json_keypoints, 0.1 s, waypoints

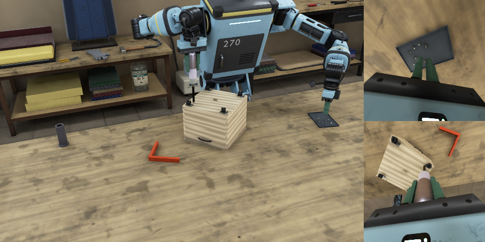R 475 -387 1106, 0 0 -100, 3 -100 0, 32. L 533 261 809, 0 -4 -100, -68 73 -4, 10. Base. Camera 1840 -810 1622, -85 23 -47, 28 96 -5
{"right": {"points": [474.8, -387.1, 1226.0, 473.7, -360.9, 1106.0, 475.4, -413.1, 1105.9]}, "left": {"points": [532.4, 266.6, 929.0, 522.7, 272.4, 808.6, 543.2, 250.3, 809.6]}, "base": [0.0, 0.0, 0.000]}

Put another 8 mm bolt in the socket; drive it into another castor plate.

{"right": {"points": [473.9, -386.7, 1227.2, 473.3, -377.4, 1107.2, 474.2, -397.3, 1107.3]}, "left": {"points": [533.4, 270.3, 911.1, 524.3, 281.7, 791.0, 542.3, 257.5, 791.2]}, "base": [0.4, -0.7, 0.000]}
